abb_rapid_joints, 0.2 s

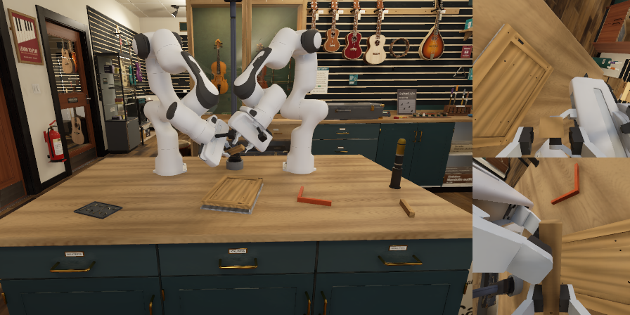R joints -29 9 58 140 61 52 -77, 417 -32 202, -34 70 -63, 73 -22 -64, 15. L joints 38 -2 9 144 93 12 -15, 439 18 229, 27 -59 -76, 35 -68 65, 39. Camera 1476 -18 463, -97 2 -26, 2 100 -1
T_ROB_R: MoveAbsJ [-29.2,8.8,58.4,139.5,60.8,52.3,-77.2], vmax, fine, tool0;
T_ROB_R: g_MoveTo 15.1;
T_ROB_L: MoveAbsJ [37.9,-2.3,9.1,143.9,92.6,12.2,-14.5], vmax, fine, tool0;
T_ROB_L: g_MoveTo 39.1;

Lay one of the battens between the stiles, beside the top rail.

T_ROB_R: MoveAbsJ [-28.8,8.7,58.4,139.2,59.6,52.1,-75.8], vmax, fine, tool0;
T_ROB_R: g_MoveTo 0.0;
T_ROB_L: MoveAbsJ [38.0,-2.1,9.3,143.9,90.9,11.8,-13.1], vmax, fine, tool0;
